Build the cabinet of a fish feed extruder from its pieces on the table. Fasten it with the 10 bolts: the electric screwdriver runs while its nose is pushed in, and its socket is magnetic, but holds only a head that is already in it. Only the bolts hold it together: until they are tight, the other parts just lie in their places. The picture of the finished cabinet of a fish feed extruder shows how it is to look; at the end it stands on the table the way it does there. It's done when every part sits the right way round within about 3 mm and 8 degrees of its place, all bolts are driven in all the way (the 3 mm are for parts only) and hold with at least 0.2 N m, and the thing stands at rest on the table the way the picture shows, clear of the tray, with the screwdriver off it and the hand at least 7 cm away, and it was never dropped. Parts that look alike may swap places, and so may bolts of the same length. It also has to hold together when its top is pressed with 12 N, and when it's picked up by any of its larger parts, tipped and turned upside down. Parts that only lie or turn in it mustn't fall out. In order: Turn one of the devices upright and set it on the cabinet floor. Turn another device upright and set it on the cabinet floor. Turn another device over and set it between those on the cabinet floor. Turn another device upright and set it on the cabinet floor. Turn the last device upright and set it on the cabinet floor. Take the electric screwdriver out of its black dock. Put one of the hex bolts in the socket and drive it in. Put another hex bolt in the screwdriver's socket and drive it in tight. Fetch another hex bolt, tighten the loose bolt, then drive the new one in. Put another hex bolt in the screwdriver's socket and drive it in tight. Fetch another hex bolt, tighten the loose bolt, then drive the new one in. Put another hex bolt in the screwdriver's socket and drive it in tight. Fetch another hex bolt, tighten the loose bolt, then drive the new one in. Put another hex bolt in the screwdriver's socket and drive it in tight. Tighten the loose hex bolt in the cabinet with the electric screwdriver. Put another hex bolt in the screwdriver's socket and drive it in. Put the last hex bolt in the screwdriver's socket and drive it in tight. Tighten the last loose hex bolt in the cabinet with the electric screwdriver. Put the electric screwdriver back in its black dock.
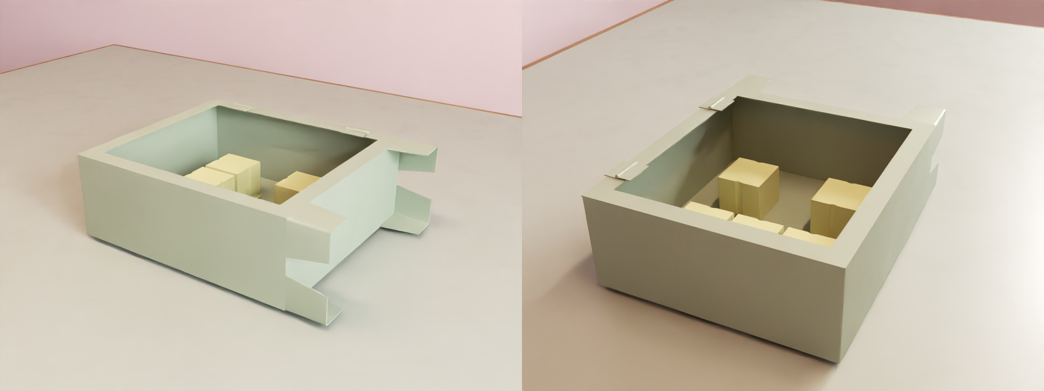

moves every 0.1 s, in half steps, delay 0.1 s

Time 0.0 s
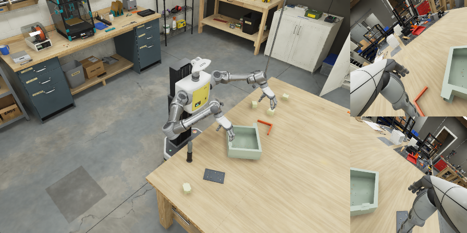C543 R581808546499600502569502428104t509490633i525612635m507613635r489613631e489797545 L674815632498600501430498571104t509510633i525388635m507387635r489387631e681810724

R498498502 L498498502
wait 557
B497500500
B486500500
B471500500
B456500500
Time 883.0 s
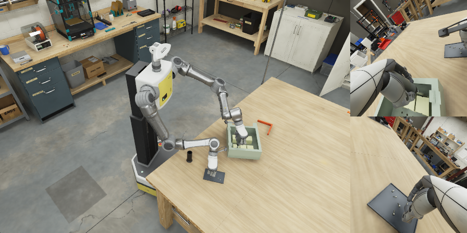C543 R563875512501600502482502402002t518537622i519564624m507547580r489544571e483843558 L613848563497600509451491587021t516469633i527432634m507431634r489454561e581793668

Lt494466485
Lt494466485
Lt494466485
Lt494466485
Lt494466485
Lt494466486
Lt494466486
Lt494466485
Lt494466485
Lt494466485
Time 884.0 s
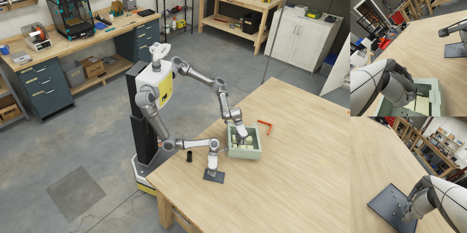C543 R563875512501600502482502402002t518537622i519564624m507547580r489544571e483843558 L613848563497600509451491587021t515469633i527432634m507431634r489454561e581793668

Lt494466486
Lt494466486
Lt494466485
Lt494466485
R500500502 Lt494466485
R506510502 L496502506t494466486
R512518500 L496506510t494466486i496516494
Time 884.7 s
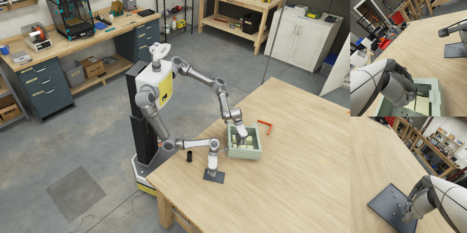C543 R563876512501600502482502402002t518537622i519564624m507547580r489544571e483843558 L613848563497600509451491587021t516469633i527432634m507431634r489454561e581793668

R514526501 L498510510t494466485
R514526501 L498508506t494466485
R510520500 L498504502t494466486
R504512500 L498500500t493466486
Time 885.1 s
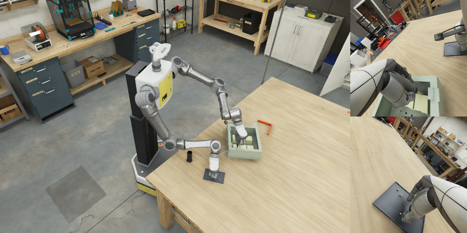C543 R566881512500600502482502402002t518537622i519564624m507547580r489544571e485842558 L613850564497600509451491587021t516469633i526431634m506431634r489454561e581794669

R498508502 L498498502500500498500t493466486
R496506502 Lt493466485
L498496504t493466485
L498496504t493466486
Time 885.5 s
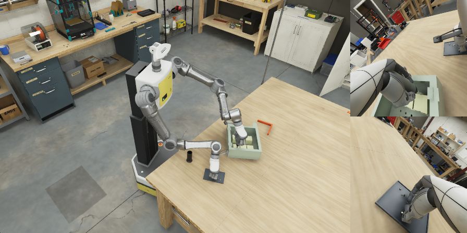C543 R566883512501600502482502402002t518537622i519564623m507547580r489544571e486842559 L612851564498600509451491587021t515469633i526431634m506431634r489454561e581795669

L496496504t493466486
Lt493466486
R498500502i499501501 L496498502t493466486
L496498500t493466486
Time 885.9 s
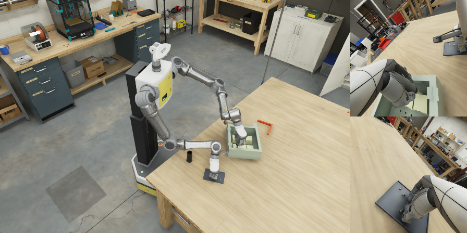C543 R566883512501600502482502402002t518537622i519564623m507547580r489544571e485842559 L612851564498600509451492587021t516469633i526431634m506431634r489454561e581795670

L496498498t493466485
L498498498t493466485
Ri499501501 L500498500t493466485
Ri499501502 L502496502t493466485
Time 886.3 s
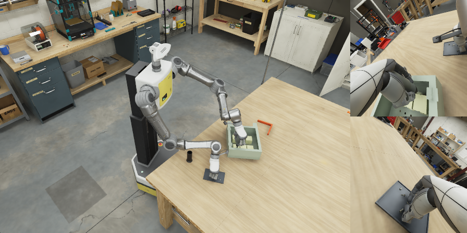C543 R566883512501600502482502402002t518537622i519564623m507547580r489544571e486842559 L612851564498600509451491587021t515469633i526431634m506431634r489454561e580795669

Lt493466485
L500496504t493466485
Lt493466485
L498498506t493466486
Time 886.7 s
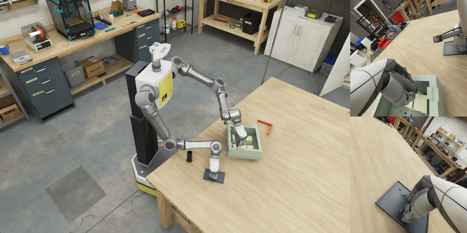C543 R566883512501600502482502402002t518537622i519564624m507547580r489544571e486842559 L612851564498600509451491587021t516469633i526431634m506431634r489454561e581795669

Ri499502501 Lt493466486
L496498502t493466486
L498500500t493466486
L498500498t493466486
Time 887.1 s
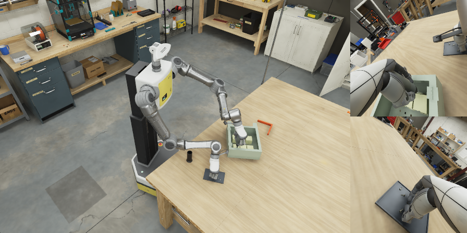C543 R566883512501600502482502402002t518537622i519564624m507547580r489544571e486842559 L612852564498600509451492587021t516469633i526431634m506431634r489454561e581795670

L500498500t493466486
Ri499502501 Lt493466485
Lt493466485
Lt493466485
Lt493466485
Lt493466485
Ri499503501 Lt493466485
R498502502t500503500i500498500 L498498502t493466485
Rt500503499i500497499 L498502502t493466485
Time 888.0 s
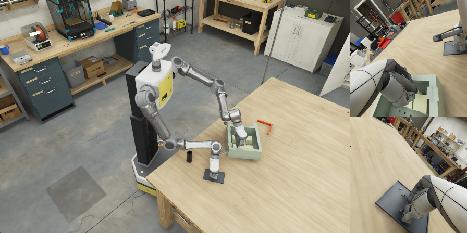C543 R566883512501600502482502402002t518537622i519564623m507547580r489544571e486842559 L612852564498600509451491587021t516469633i526431634m506431634r489454561e580795669

R498504502t500504499i501495499m500500496r500500497 L498504502t493466485
Rt500504499i501495499 L498508502t493466485
Rm500500497r500500497 L498510502t493466486
Rt500503499i500497499m500500497r500500497 L498510504t493466486
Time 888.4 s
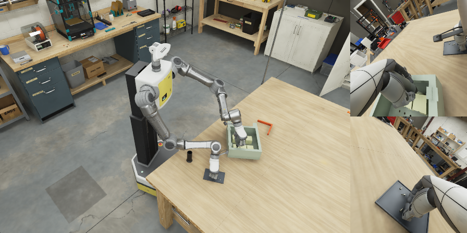C543 R566884512501600502482502402000t518542621i520559622m507547576r489544568e486842559 L612852564498600509451491587021t515469633i526431634m506431633r489454560e580796669

Ri500498500m500500497r500500497 Lt493466486
Rt500502500i500498500m500500497r500501497 Lt493466486
Rt500502500m500500497r500501497 Lt493466486
Rm500500497r500501497 Lt493466486
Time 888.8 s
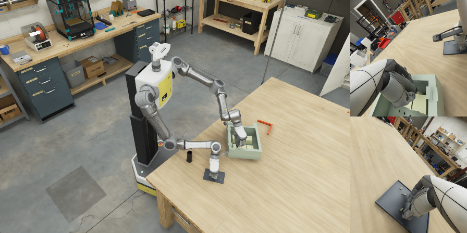C543 R566884512501600502482502402000t519544621i520557622m507547572r489545564e486842559 L612853564498600509451492587021t515469633i526431634m506431633r489454560e580796669

Rt500503500i500498500m500501497 Lt493466486
Rr500501498 Lt493466486
Rt500503499 Lt493466486m500516493
Rt500503499i501497499 Lt493466486
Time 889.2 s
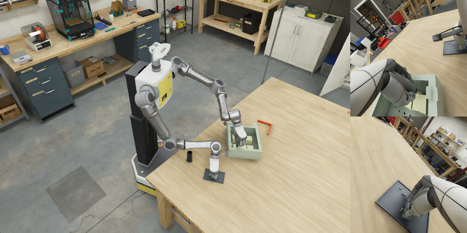C543 R566884512501600502482502402000t519544622i520557622m507548569r489546561e486842559 L612853564498600509451492587021t515469633i526431634m506431633r489454560e580796669

Rt500503499 Lt493466486
Rt500503499 Lt493466486
Rt500503499i500497499 L498502502t493466485
Rt500503499 L498494502t493466485
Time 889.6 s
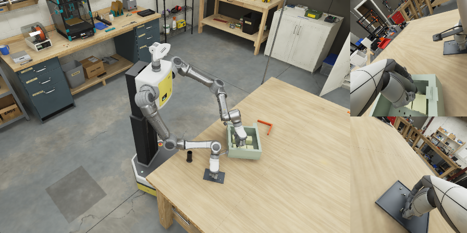C543 R566884512501600502482502402000t519544621i520557622m507548569r489546561e486842559 L612853564498600509451492587022t515469633i526431634m507431634r489454560e580796669

Rt500503499 L498488502t493466486
L500484502t493466486m499516493
L500480502t493466486
Lt493466486
